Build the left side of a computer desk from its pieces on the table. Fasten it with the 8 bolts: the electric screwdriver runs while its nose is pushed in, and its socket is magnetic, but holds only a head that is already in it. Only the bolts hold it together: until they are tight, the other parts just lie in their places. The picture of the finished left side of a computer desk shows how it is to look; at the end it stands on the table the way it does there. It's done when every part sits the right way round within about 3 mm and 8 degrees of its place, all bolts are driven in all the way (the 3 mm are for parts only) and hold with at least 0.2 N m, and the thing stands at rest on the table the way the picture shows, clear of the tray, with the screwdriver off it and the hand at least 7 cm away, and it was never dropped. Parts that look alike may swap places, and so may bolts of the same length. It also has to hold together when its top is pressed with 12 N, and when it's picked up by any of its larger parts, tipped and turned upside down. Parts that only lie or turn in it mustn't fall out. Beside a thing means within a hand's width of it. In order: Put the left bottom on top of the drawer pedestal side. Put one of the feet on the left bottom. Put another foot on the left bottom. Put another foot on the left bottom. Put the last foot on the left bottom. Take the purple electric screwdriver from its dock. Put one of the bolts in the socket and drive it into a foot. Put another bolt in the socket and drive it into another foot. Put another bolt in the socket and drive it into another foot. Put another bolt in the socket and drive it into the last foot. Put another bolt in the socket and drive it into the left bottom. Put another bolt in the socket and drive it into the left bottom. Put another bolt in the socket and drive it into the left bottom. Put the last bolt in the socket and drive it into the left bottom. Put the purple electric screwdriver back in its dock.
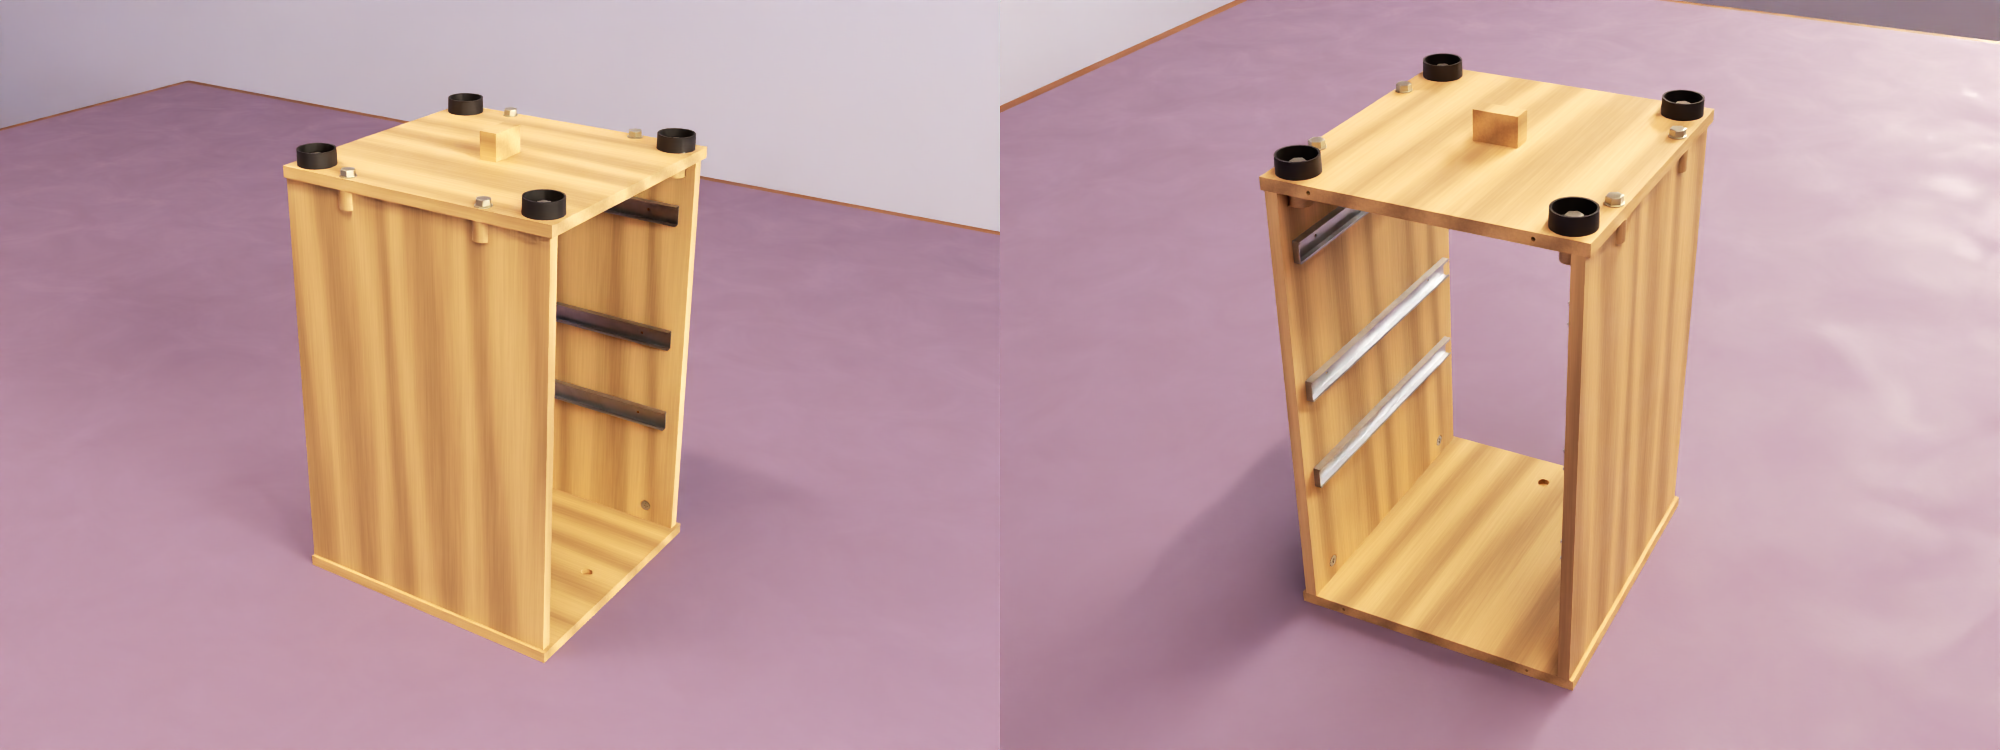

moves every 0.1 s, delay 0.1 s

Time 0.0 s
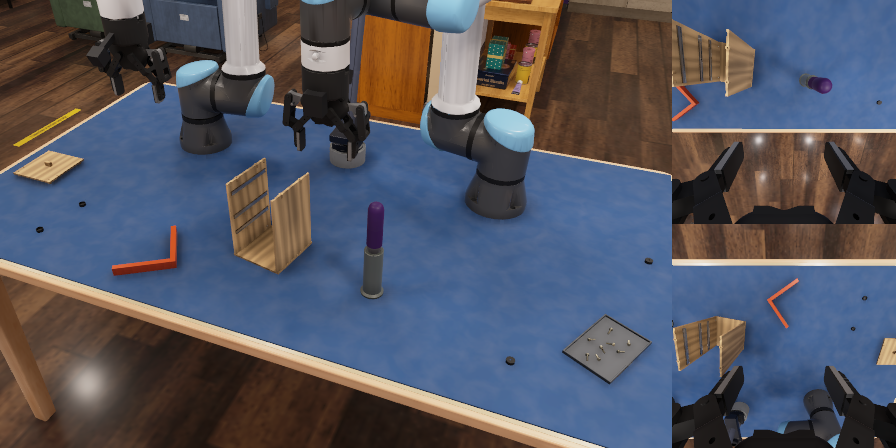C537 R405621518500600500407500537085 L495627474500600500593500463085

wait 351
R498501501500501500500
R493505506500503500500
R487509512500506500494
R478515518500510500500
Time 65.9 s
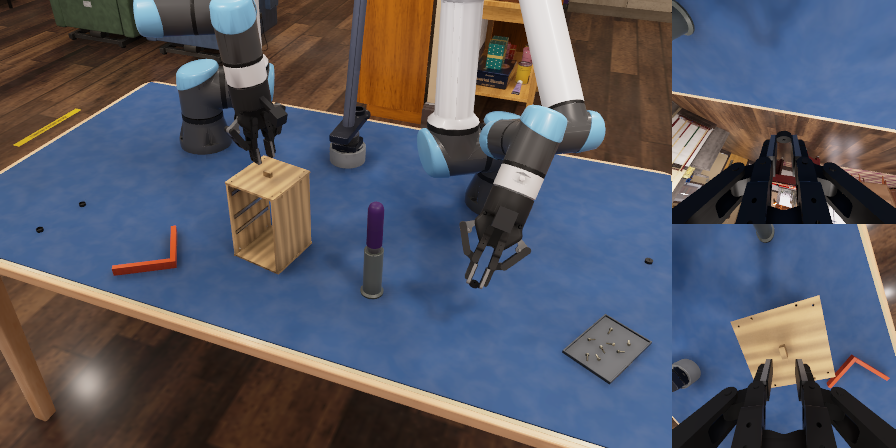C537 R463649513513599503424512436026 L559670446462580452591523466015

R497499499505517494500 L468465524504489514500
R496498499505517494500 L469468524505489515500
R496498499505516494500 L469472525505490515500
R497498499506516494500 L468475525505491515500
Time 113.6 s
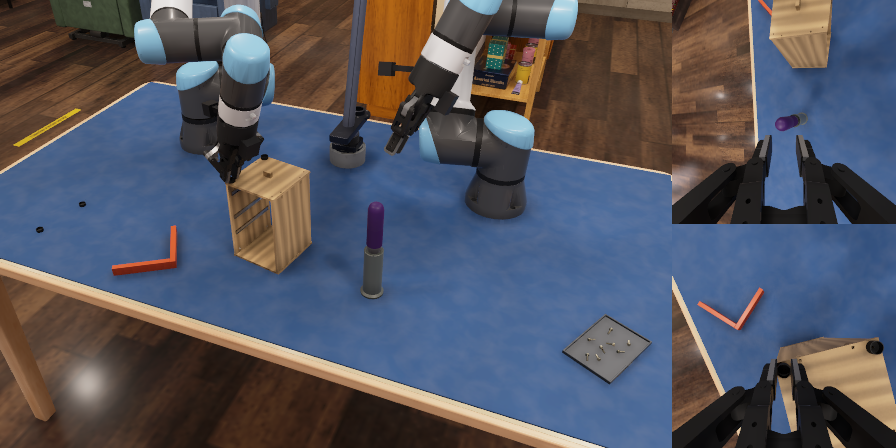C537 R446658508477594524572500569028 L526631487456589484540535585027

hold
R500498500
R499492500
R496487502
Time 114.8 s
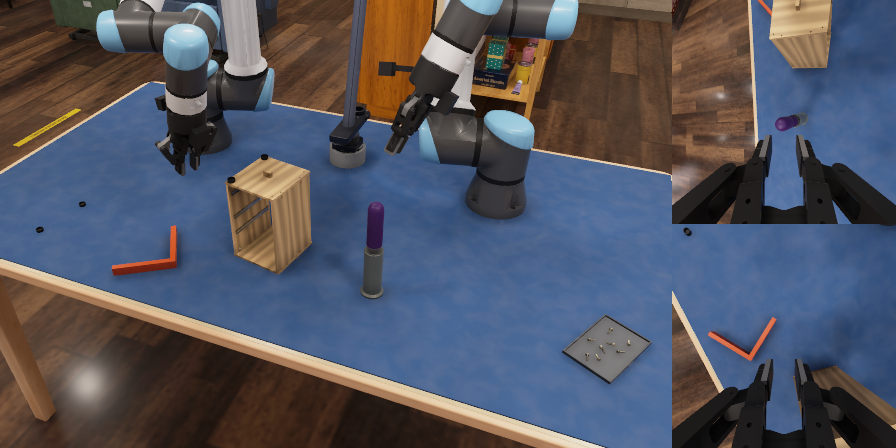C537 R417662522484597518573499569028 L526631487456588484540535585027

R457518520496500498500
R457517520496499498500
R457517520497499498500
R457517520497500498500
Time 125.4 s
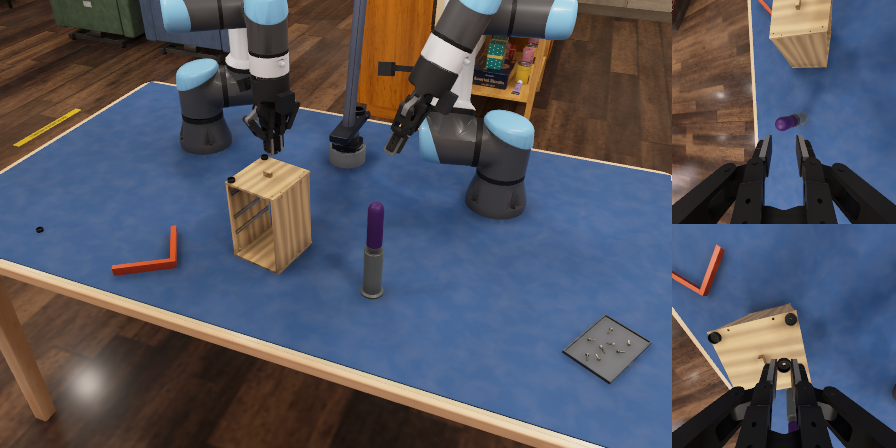C537 R471649521499600500572501569015 L526631487457589484540535585027

R534513491
R521516494
R508514498500500499500
R502510499
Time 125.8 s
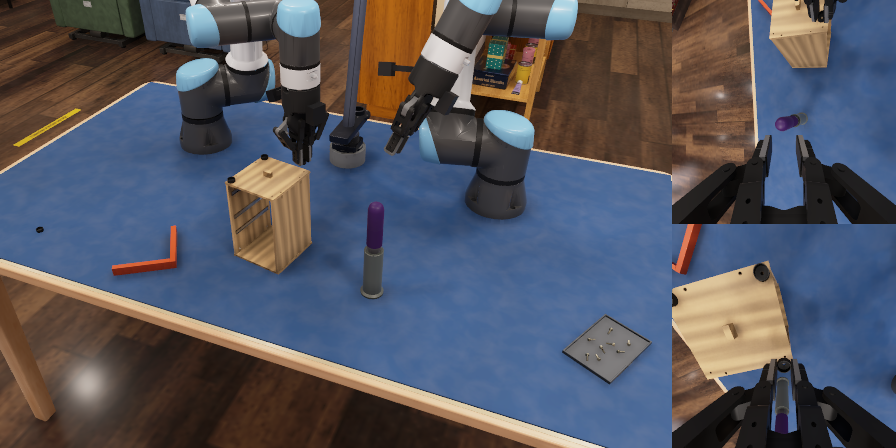C537 R483655518500600500572500569015 L526631487457589484540535585027

R500507500
R500504500
R500503499
hold
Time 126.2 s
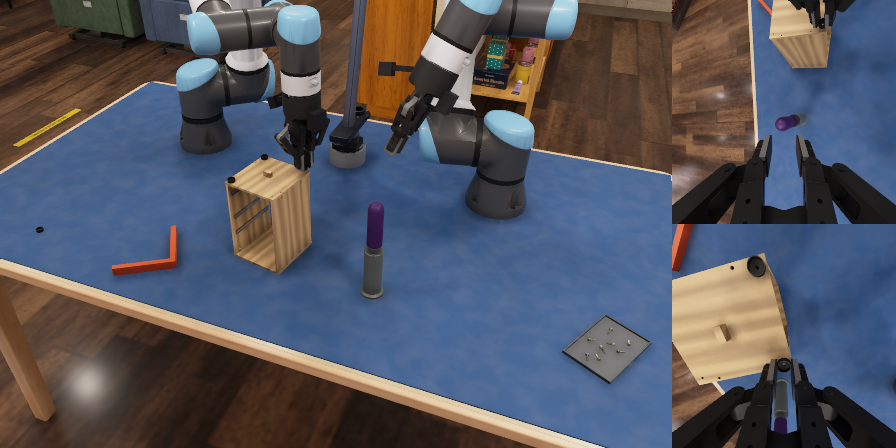C537 R483657517500600500572500569015 L526631487456589484540535585027

R500501500
hold
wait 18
R500502500
R500503500
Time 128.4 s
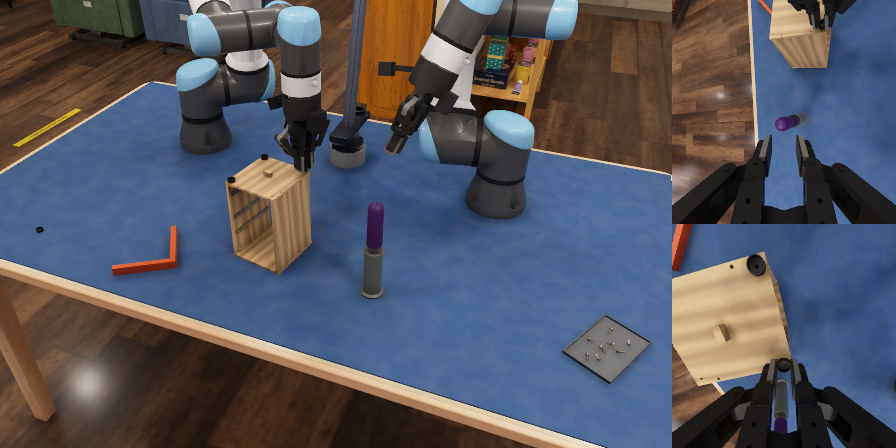C537 R483658517500600500572500569015 L526631487456589484540535585027

R500503500
R500502500
R500502500
hold
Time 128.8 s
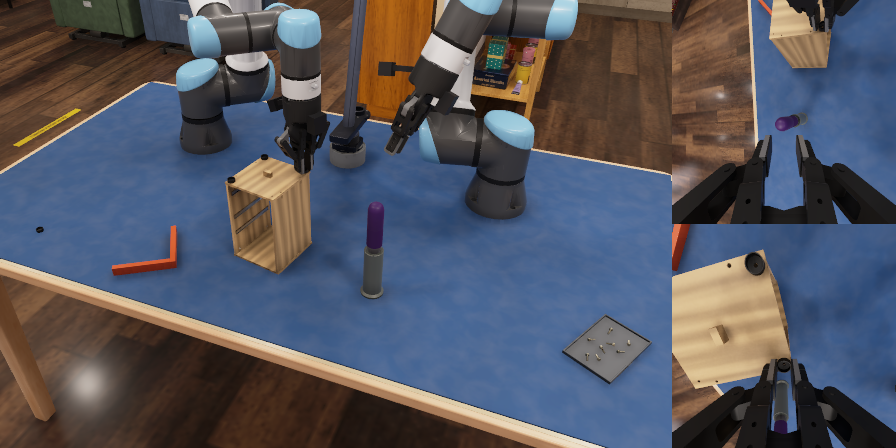C537 R483659517500600500572500569015 L526631487456589484540535585027

R500501500
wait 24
R499500500500500500515
R499500500500500500509
R500500500
hold
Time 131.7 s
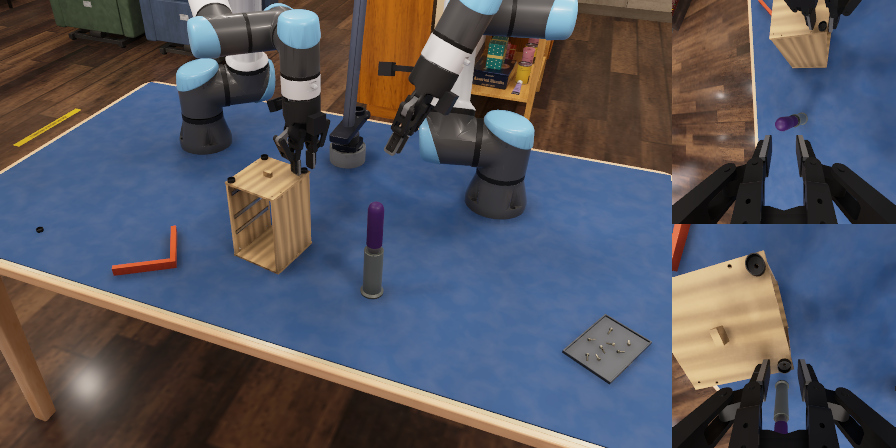C537 R483659517500600500572500569029 L526631487456589484540535585027

R500498500
R499491500
R494483500
R481476502
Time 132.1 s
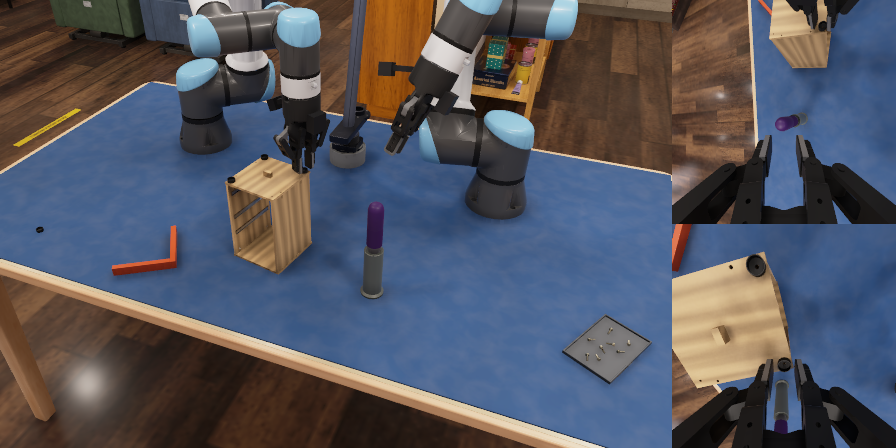C537 R483657517500600500572500569024 L526631487456589484540535585027

R467475504
R456479504
R449487504
R447495504
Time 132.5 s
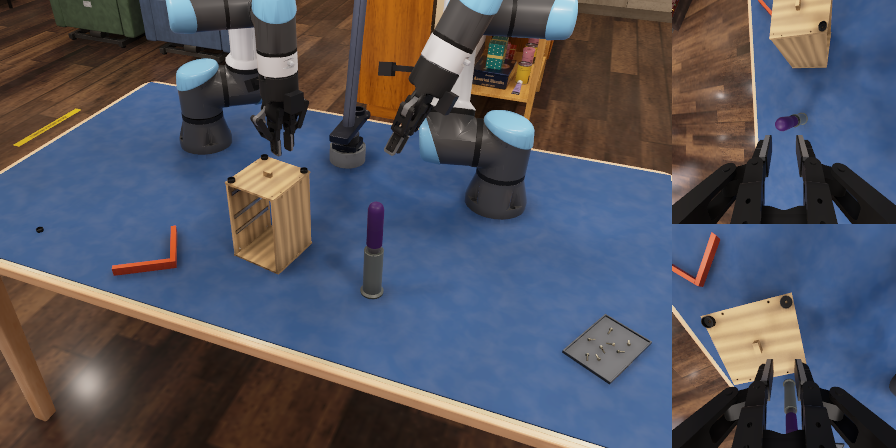C537 R467647519501600499572500569024 L527631487456589484540535585027

R445502504
R445508505
R446512505
R447514504
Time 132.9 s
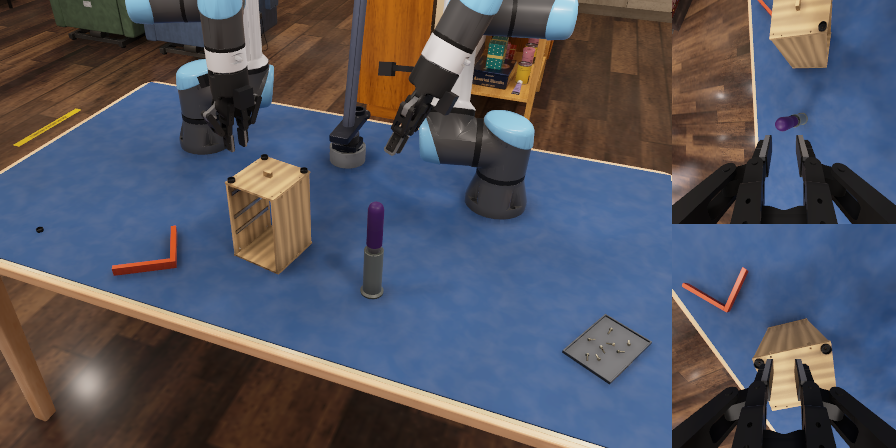C537 R443648521501600500572500569024 L526631487456588484540535585027

R448515504
R449517504
R450519503
R449520503
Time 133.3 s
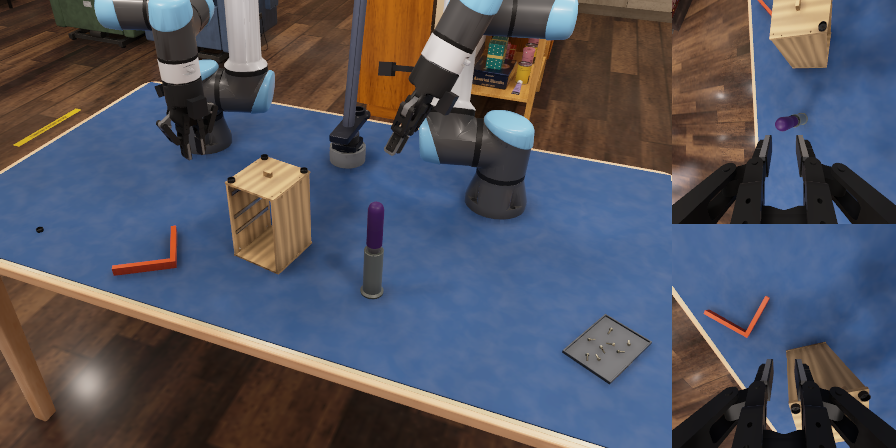C537 R420655523501600500572499569024 L526631487456589484540535585027

R449520503500500501505
R449520503
R450521503500500501497
R449521504
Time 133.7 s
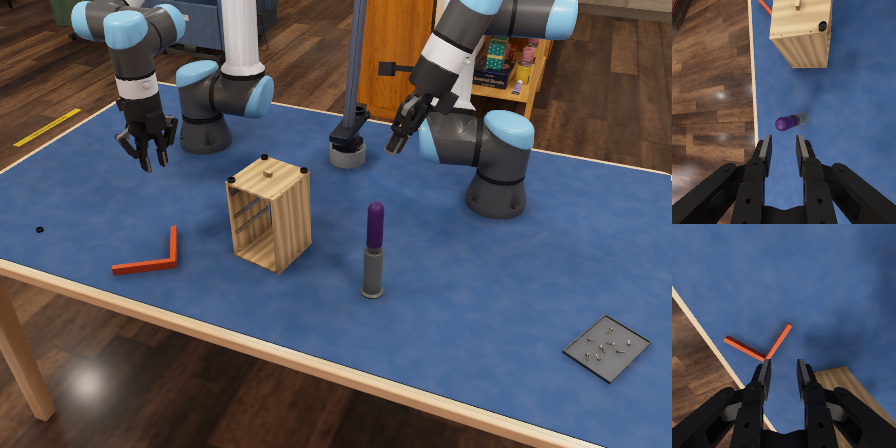C537 R401662524501600500572499569029 L526631487456589484540535585027

R449521504
R450521503
R450522504
R450522503
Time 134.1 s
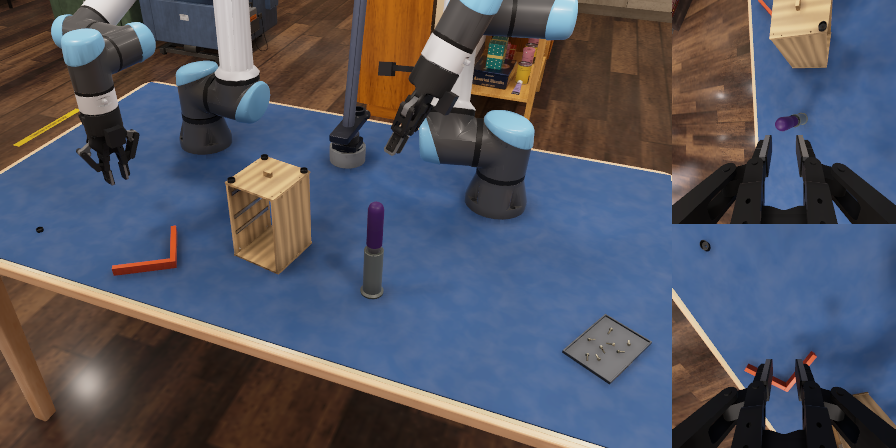C537 R379672526501600500572499569026 L526631487456589484540535585027

R449521503
R450521503500500501504
R449521503
R450521503
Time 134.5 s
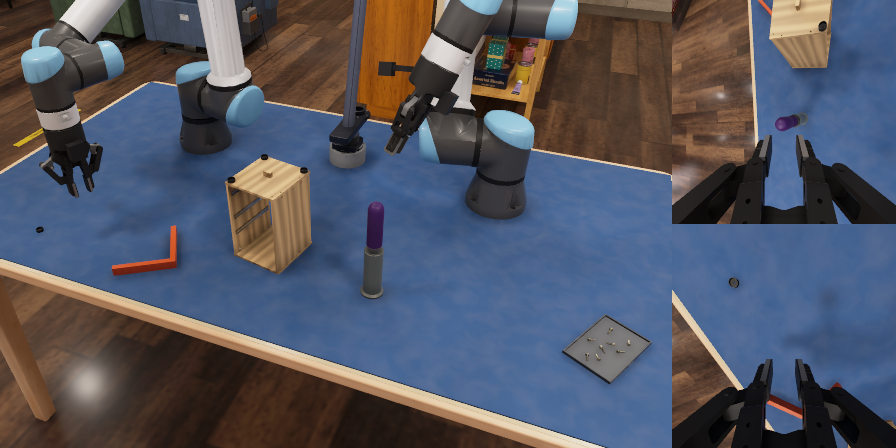C537 R354682528501600500572499569030 L527631487456589484540535585027

R451522504
R456524504
R460527503
R472528502
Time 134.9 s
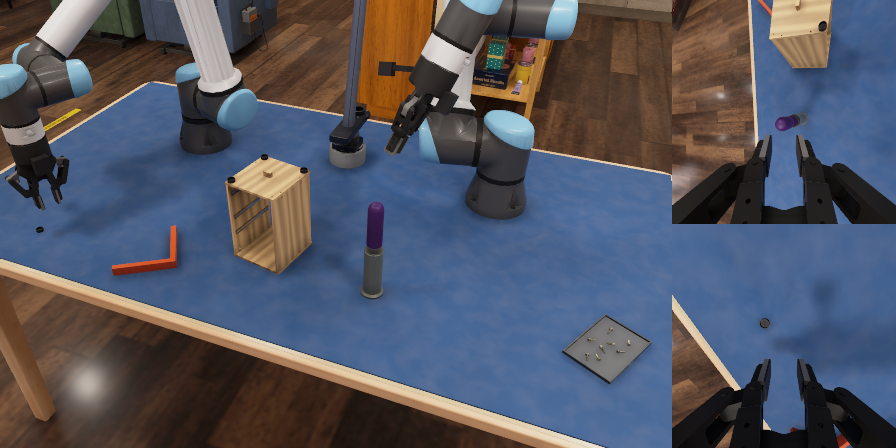C537 R333692530501600500572499569030 L527631487456589484540535585027

R483528501500500501503
R492521500
R497514500499500501496
R500507500
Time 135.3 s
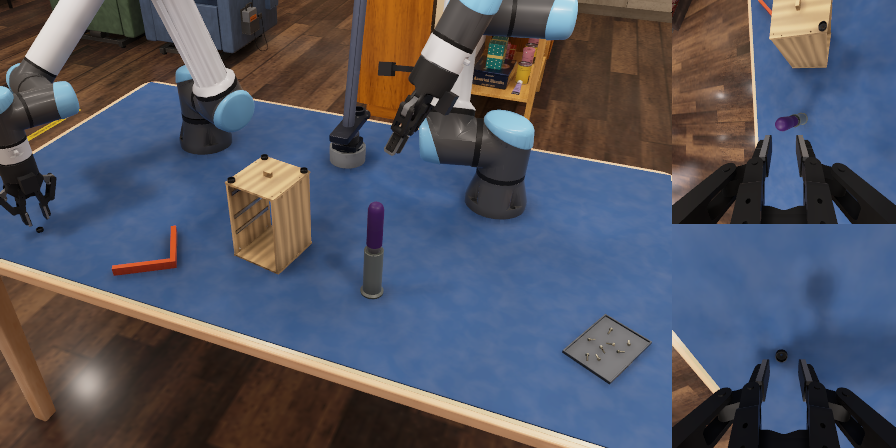C537 R326703530501600500572499569033 L526631487456589484540535585027

R500505501
R500503500
hold
hold
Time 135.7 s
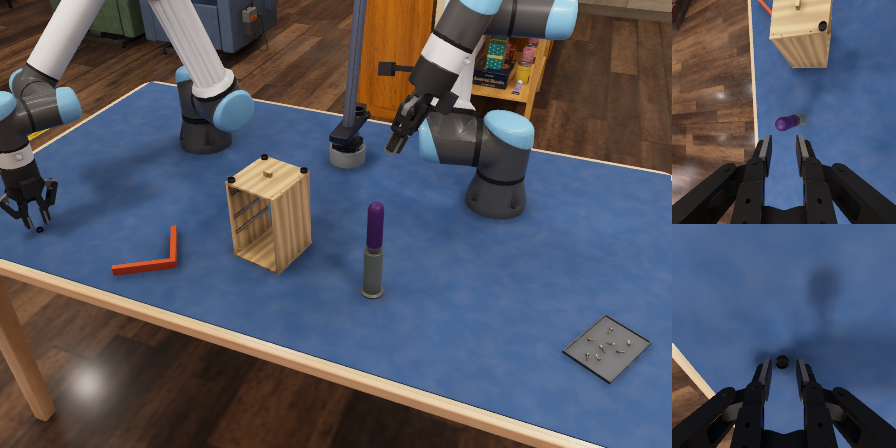C537 R326705531500600500572500569028 L526631487456589484540535585027

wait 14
R500501500
R499504499
R499506499
R500506499
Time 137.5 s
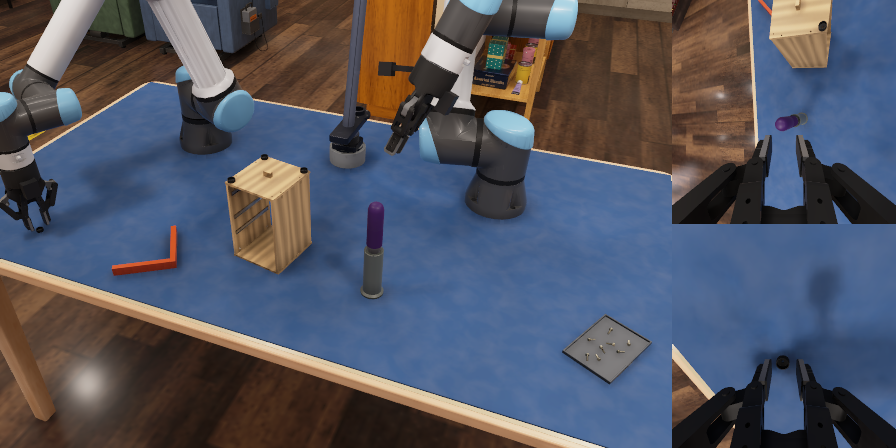C537 R326705530500600500572500569028 L526631487456589484540535585027

R500504499
R500502500
hold
R500500500500500500488
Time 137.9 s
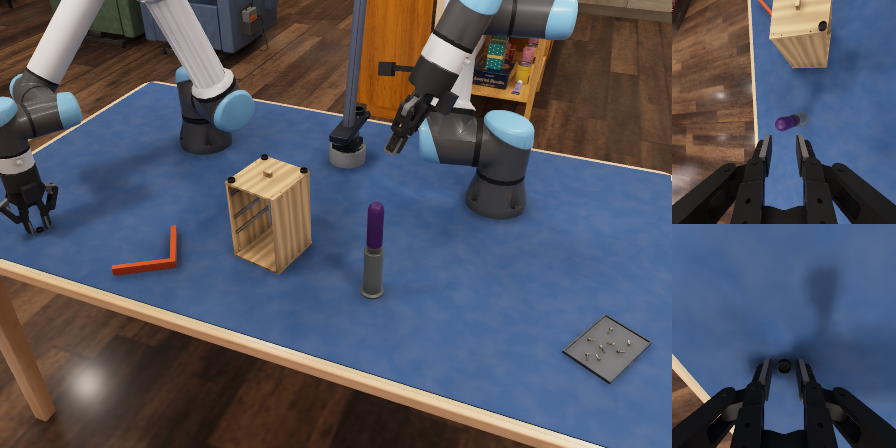C537 R326707530500600500572500569028 L526631487456589484540535585027

hold
hold
hold
R500500500500500500484
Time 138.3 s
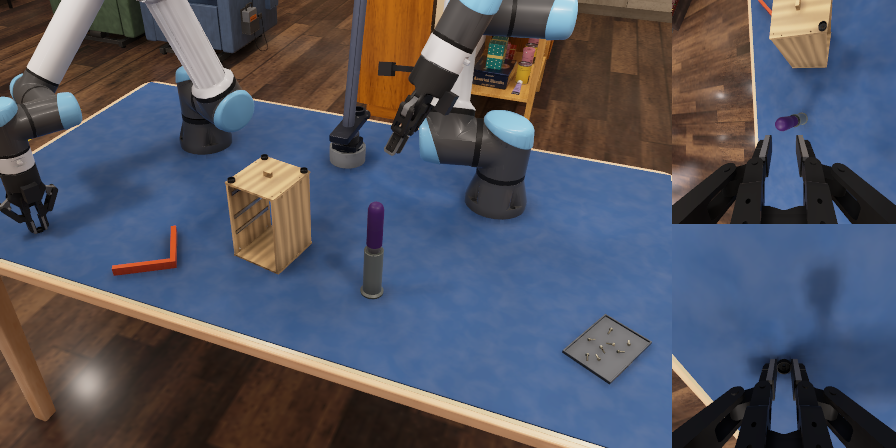C537 R326707530500600500572500569016 L526631487456589484540535585027

hold
hold
hold
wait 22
R501494500
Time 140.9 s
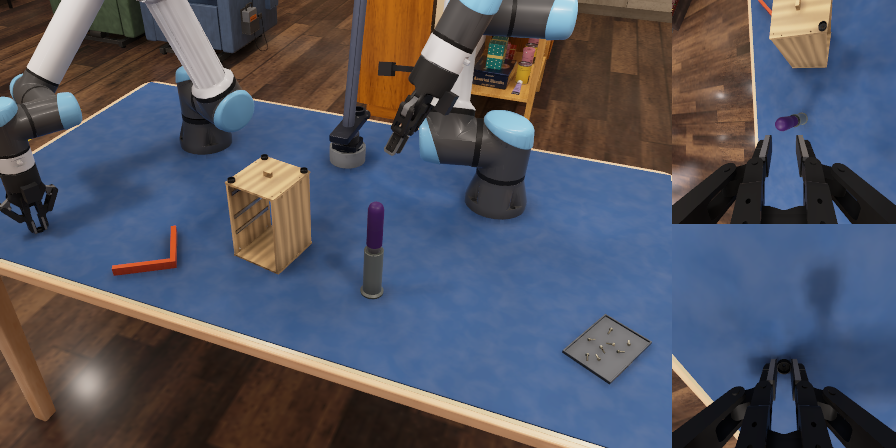C537 R326707530500600500572500569015 L526631487456589484540535585027

R502485500
R511476497
R523471494
R535470491
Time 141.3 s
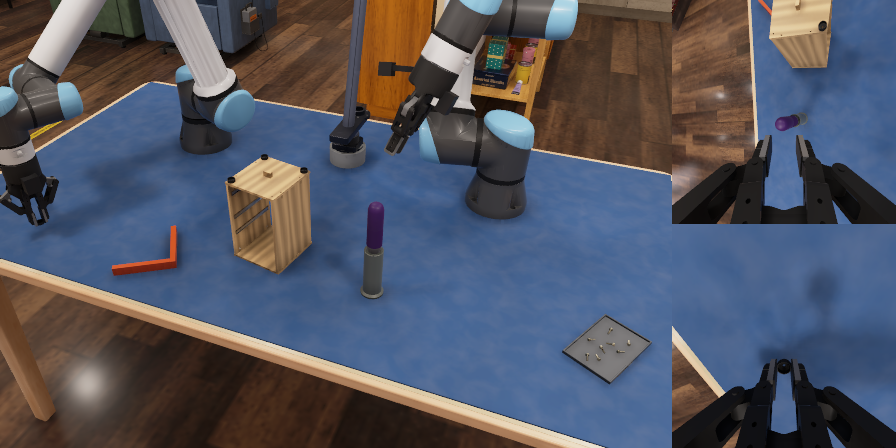C537 R329700529500600499572501569015 L527631487457589484540535585027

R543475489
R546480489
R548480488
R548479487
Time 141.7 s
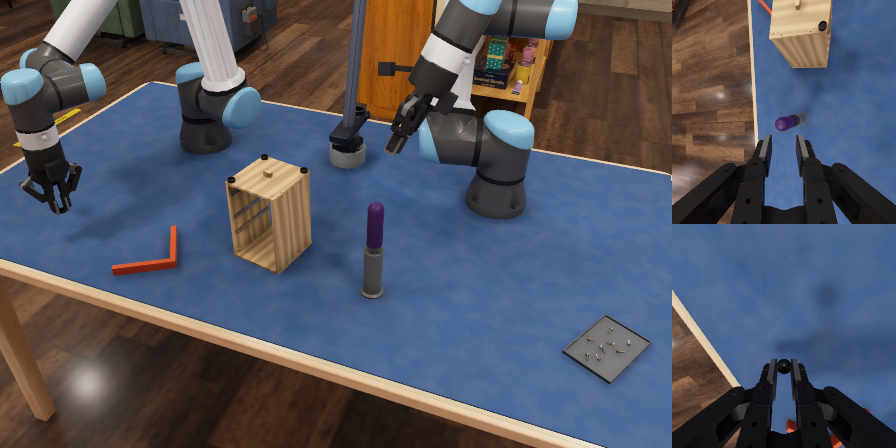C537 R351688524499600500572501569015 L526631487457589484540535585027

R548479488
R548479489
R548479488
R548479488
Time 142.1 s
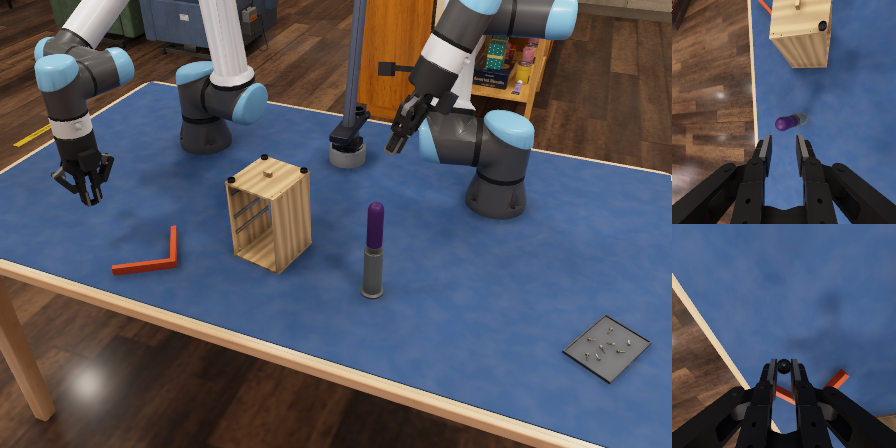C537 R372678518499600499572501569015 L526631487457589484540535585027

R549480488
R548480488
R548480488
R548480488
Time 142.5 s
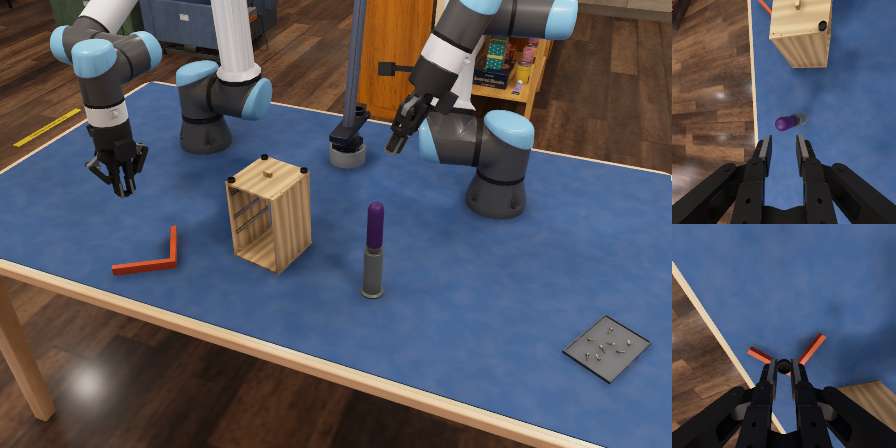C537 R391670514499600500572501569015 L526631487457589484540535585027

R548480488
R548480488
R548480488
R548481488
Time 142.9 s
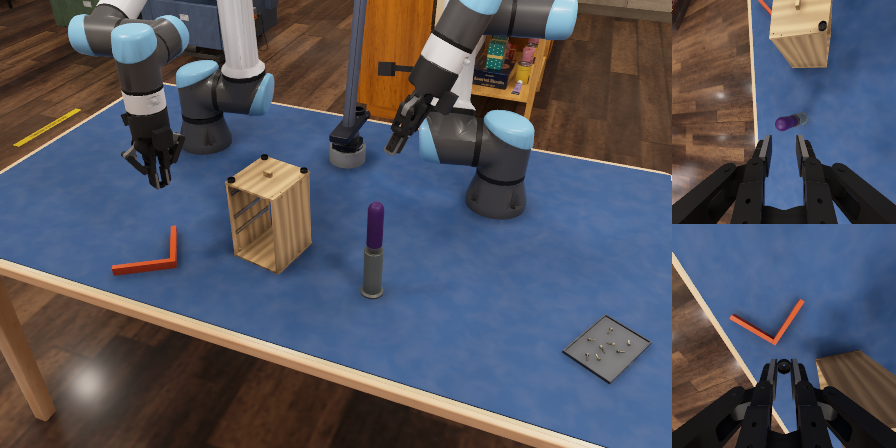C537 R413661508499600499572501569015 L526631487457589484540535585027

R549482488
R550483488
R549484488
R550485487
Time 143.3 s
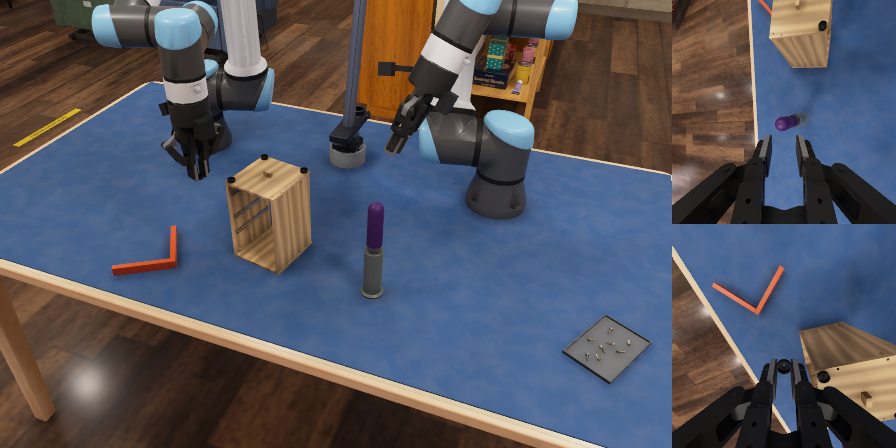C537 R437653502499600499572501569015 L526631487457589484540535585027

R550487486
R550493486
R549499487
R540507490
